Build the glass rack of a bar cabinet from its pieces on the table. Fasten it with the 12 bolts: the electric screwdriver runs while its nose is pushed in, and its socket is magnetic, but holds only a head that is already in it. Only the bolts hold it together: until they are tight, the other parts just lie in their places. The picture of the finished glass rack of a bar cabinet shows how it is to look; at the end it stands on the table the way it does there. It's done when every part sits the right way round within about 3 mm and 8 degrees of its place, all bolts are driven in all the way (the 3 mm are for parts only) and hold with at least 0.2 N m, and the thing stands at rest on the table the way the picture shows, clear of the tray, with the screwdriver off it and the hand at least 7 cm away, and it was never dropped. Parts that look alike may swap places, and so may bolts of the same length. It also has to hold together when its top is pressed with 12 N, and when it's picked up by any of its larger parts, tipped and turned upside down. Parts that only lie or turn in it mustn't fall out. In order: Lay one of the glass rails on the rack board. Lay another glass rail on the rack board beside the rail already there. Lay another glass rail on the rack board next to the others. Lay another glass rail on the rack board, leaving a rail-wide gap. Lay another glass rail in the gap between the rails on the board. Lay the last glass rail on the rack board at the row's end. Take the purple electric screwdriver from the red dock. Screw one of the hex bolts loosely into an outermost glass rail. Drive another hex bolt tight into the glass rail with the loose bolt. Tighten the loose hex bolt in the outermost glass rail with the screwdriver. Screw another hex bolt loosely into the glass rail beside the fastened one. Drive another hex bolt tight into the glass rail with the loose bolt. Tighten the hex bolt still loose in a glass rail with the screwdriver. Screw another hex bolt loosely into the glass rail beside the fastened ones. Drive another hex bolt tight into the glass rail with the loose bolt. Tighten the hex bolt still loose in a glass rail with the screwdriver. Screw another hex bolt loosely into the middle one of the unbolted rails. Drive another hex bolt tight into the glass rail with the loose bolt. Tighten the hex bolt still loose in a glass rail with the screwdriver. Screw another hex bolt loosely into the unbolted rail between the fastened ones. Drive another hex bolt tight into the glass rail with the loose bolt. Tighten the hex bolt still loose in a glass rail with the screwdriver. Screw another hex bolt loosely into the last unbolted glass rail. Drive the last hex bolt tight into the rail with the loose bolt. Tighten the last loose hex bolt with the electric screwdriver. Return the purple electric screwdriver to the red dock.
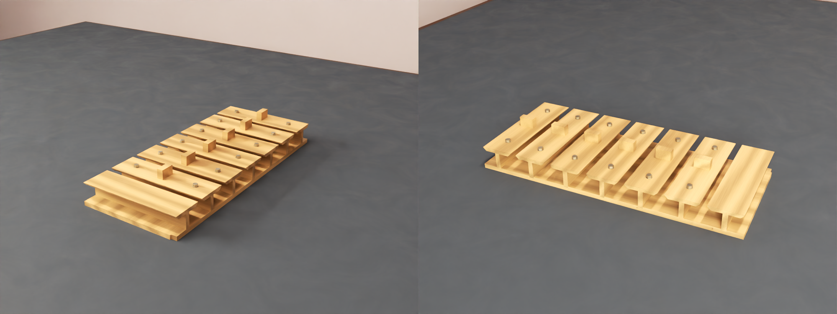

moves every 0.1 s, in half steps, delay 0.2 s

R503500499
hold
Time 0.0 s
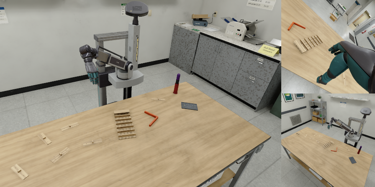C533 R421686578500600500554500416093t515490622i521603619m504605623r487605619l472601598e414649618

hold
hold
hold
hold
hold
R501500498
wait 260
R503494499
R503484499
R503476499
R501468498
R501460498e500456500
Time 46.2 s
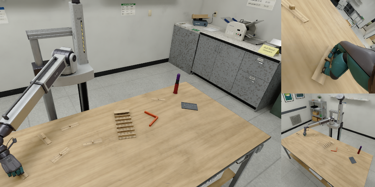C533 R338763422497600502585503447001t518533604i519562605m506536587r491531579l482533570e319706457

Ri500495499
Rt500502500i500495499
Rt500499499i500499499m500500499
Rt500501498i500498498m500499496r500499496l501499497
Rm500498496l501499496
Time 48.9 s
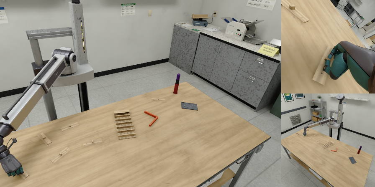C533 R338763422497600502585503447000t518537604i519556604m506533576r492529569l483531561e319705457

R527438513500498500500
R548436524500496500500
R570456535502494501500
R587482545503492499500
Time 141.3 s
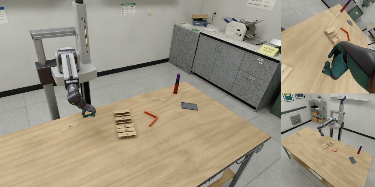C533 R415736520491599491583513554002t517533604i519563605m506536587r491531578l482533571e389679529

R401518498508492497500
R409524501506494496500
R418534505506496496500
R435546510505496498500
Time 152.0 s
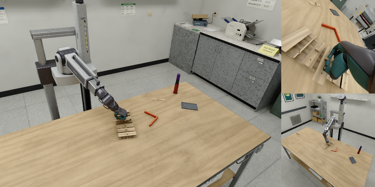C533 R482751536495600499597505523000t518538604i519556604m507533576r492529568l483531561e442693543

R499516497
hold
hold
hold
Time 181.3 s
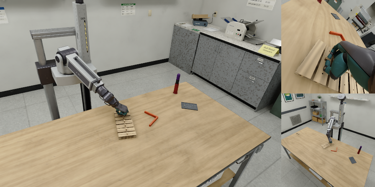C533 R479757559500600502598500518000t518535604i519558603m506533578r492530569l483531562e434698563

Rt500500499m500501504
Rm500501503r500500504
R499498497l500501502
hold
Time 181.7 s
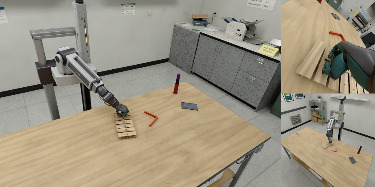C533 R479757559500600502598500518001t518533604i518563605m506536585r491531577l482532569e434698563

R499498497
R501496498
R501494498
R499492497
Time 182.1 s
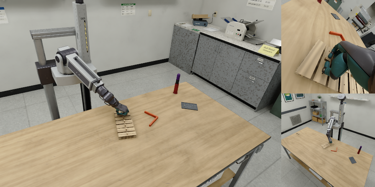C533 R479757559500600502598500518002t518533604i518563605m506536587r491531578l482532571e434697563

R499490497
R499488497
R499486497
R499488497
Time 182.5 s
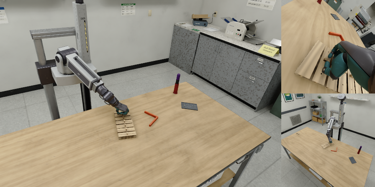C533 R479755559500600502598500518002t518533604i518563605m506536587r491531578l482532571e434696563

hold
hold
hold
hold
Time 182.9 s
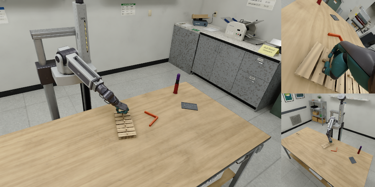C533 R479753559500600502598500518002t518533604i518563605m506536587r491531578l482532571e434694563

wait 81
R499494497
R502476496
R506454496
R516432492
R526420485
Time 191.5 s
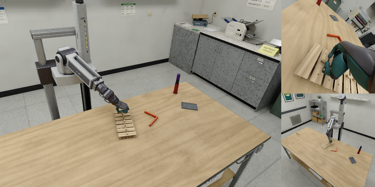C533 R480748559500600502598500518002t518533604i518563605m506536587r491531578l482532571e434690563

R529418482
R528424484
R523444486
R515466489
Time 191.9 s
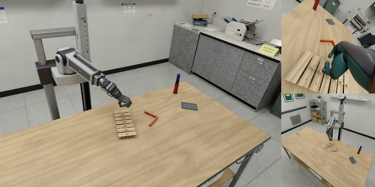C533 R486730556499600502598500518002t518533604i518563605m506536587r491531578l482533571e439676561

R507486494
R502496496
hold
hold
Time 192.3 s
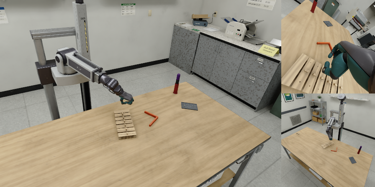C533 R488726554500600502598500518002t518533604i518563605m506536587r491531578l482533571e441673559

hold
B500502500
B500507500
B500514500
B501522500
B501530500
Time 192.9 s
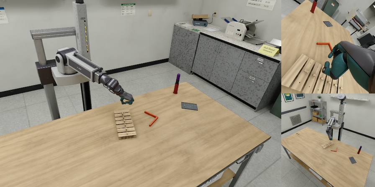C533 R489726555500600502598500518002t518533604i518563605m506536587r491531578l482533571e444673561

R503502499 B500537500
B500543500
B501548500
B501552500
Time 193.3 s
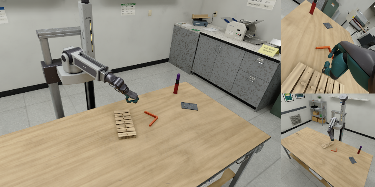C533 R502726563500600502598500518002t518533604i518563605m506536587r491531578l482533571e457673569

B501557499
B501560499
B501562500
B501563500
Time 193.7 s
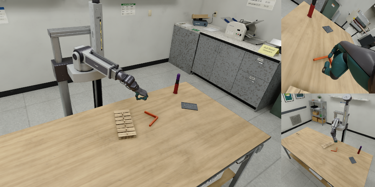C533 R522726575500600502598500518002t518533604i518563605m506536587r491531578l482533571e478673582

B501563500
B501562500
B502561499
B501558499
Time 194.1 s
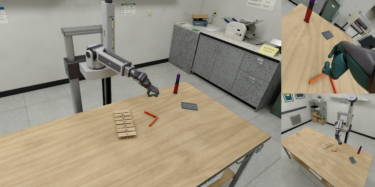C533 R546726590500600502598500518002t518533604i518563605m506536587r491531578l482533571e502673596

B501554500
B501549500
B501544500
B501538500
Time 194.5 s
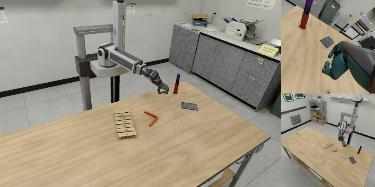C533 R567726603500600502598500518002t518533604i518563605m506536587r491531578l482533571e523673609

B500531500
B500524500
B500517500
B500509500
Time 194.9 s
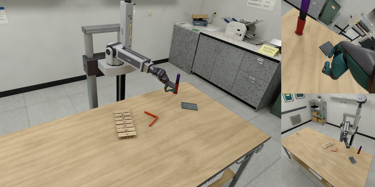C533 R580726611500600502598500518002t518533604i518563605m506536587r491531578l482533571e535673616

hold
hold
hold
hold
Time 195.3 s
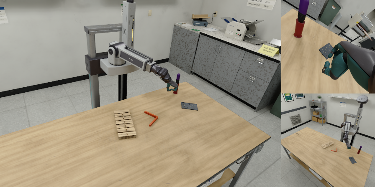C533 R583726612500600502598500517002t518533604i518563605m506536587r491531578l482533571e537673617

hold
hold
hold
hold
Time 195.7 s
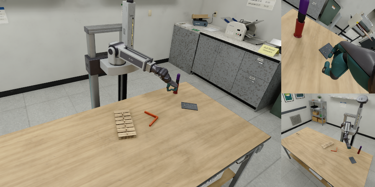C533 R583726612500600502598500518002t518533604i518563605m506536587r491531578l482533571e537673617

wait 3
Rt500498502i499503503m500501502
Rt500491508i498513511m499507511r500502509l500500502
Rt500475516i500527515m498531531r498517531l498504515
Rt499465515i500534510m497552533r496540542l493531533
Rt498469509i501526503m498557522r497564531l491554530
Rt500480502i504512500m500535507r499552514l490560512
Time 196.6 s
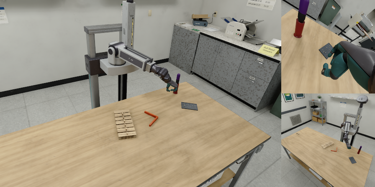C533 R583726612500600502598500518036t518517617i517583619m505553609r490539599l481534580e537673617

Rt500491500i504505499m501519500r500533500l496537497
Rt498496500m501509500r500515497l500515495
Rr500508497l501508496
Rm500503500
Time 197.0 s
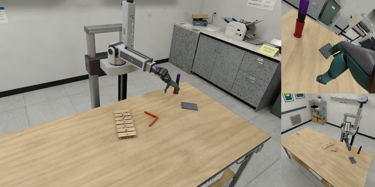C533 R583726612500600502598500518093t517491622i521602619m504601623r488599622l471595602e537673617

hold
hold
hold
hold
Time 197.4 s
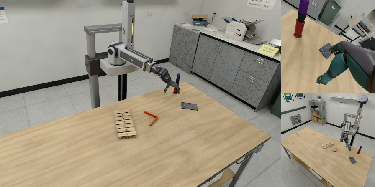C533 R583726612500600502598500517093t514490622i521603619m504605623r488605619l472601599e537673617

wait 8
R499490497
R499470497
R500446500
R504424506498498504500
R511418520493496512500
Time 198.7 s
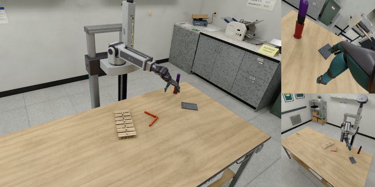C533 R583719612500600502598500517093t514490622i521603619m504605623r488605619l472601599e537667618

R523428544482494523500
R532444565474494532500
R536468575468496535500
R538486581462498534500
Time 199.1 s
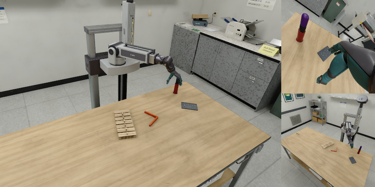C533 R587704621484598489596518520093t514490622i521603619m504605623r488605619l472601599e547651629

R537498583458498533500
R535502584456500527500
R534502581452502521500
R534502579450502516500
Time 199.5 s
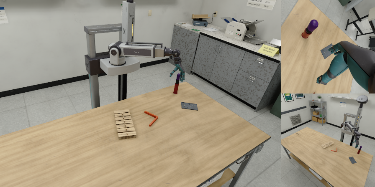C533 R594702639461583460588546510093t514490622i521603619m504605623r488605619l472601599e566649657

R535504577450504512500
R531504576448504505500
R530506573448502500500
R527506570448502496500
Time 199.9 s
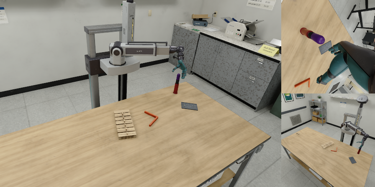C533 R601702656453558433584553487093t515490622i521603619m504605623r488605619l472601599e578656688

R526506567447502491500
R525512565449500487500
R524524562450500484500
R523542555456498482500
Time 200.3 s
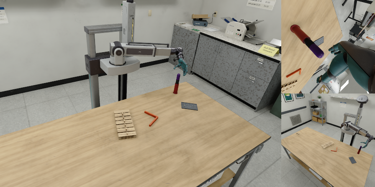C533 R607703671455530416587537467093t515490622i521603619m504605623r488605619l472601599e583671714

R518566544464496483500
R512584529473496487500
R503590508485498494500
R496578490496500498500
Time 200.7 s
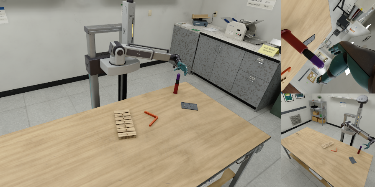C533 R612715681459510409591515461093t515490622i521603619m504605623r488605619l472601599e585696728

R487548473
R486520470
R491504481
hold
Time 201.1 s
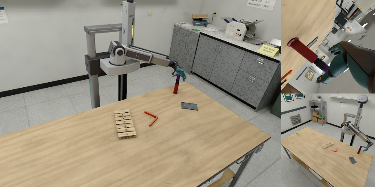C533 R610727678459508409591513460093t515490622i521603619m504605623r488605619l472601599e583707725

hold
hold
hold
hold
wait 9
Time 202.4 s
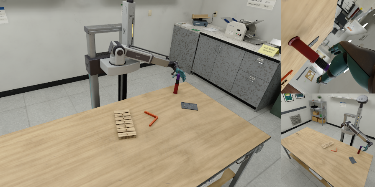C533 R610727677459509409591513460093t515490622i521603619m504605623r488605619l472601599e583707725

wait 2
R498500490
R491500475
R483502456
R477504445
R474504442
R475504444
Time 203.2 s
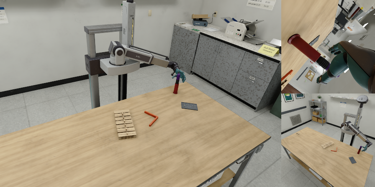C533 R607728671459509409591513460093t515490622i521603619m504605623r488605619l472601599e580707717

R478504450
R482504460
R487502469
R489502474
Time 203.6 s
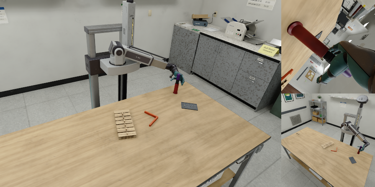C533 R602729659459509409591513460093t515490622i521603619m504605623r488605619l472601599e575708708

R491502479
hold
hold
hold
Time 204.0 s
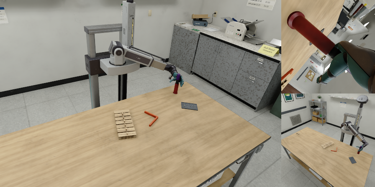C533 R600729655459509409591513460093t515490622i521603619m504605623r488605619l472601599e573708705

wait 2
Rt501503501i500495502m500499500
Rt507517503i501473502m500485501r500492502l500499501
Rt513544499i500446488m500454492r500467502l501482507
Rt515561487i498438461m501432465r502432480l504451502
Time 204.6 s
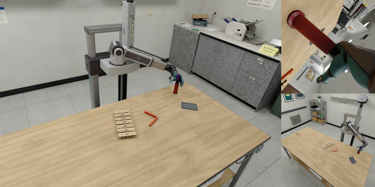C533 R600729655459509409591513460093t515491623i521600620m504604623r488605619l472601599e573708705

Rt512552482i497457454m501444458r504433455l508435479
Rt506533482m501471465r503457453l508448461
Rt504514491i499495487r502486466l505475464
Rt501510494i500497492m500497491l502494484
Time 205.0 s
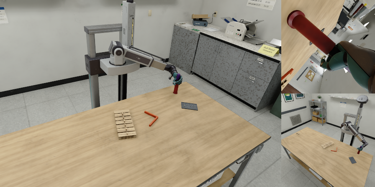C533 R600729655459509409591513460000t533548613i520536588m505534590r490532592l478543594e573708705

Rt499508495m500498492l501498493
R499498497t498508495m500499494r500500495l501499494
R499488497t499504498i500498496r500499495l502499494
R501474498t499504497r500499495l503499493
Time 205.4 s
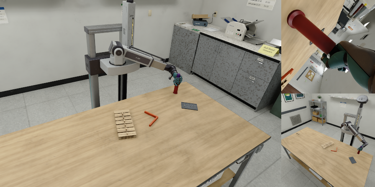C533 R600729654459509409591513460000t536559606i520534581m505529576r492526572l480530572e573708705

R501462498t498505496r500499494l503499492
R500456496t498506495l503499491
R500446496t498506496i500499497r500500494l503499490
R499432497t498506496r500500494l503499489
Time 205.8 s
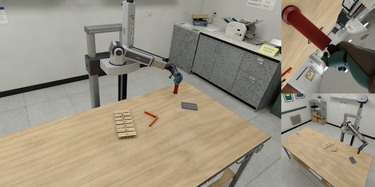C533 R600723655459509409591513460000t535561604i520534580m505529574r492526571l481530571e573702705

R498424499t498506496i500499497r500500494l503499488
R500420500t498506496i500499497r500500494l503499487
R501428498t498506496r500500493l503499487
R499444497l503499486
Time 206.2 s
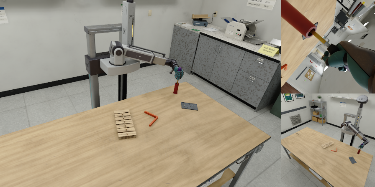C533 R600708655459509409591513461000t535564602i519534579m505529574r492526570l481530570e572688705

R499466497r499500493l503499485
R501486498t498505497l503500484
hold
Rt498505498l503500483
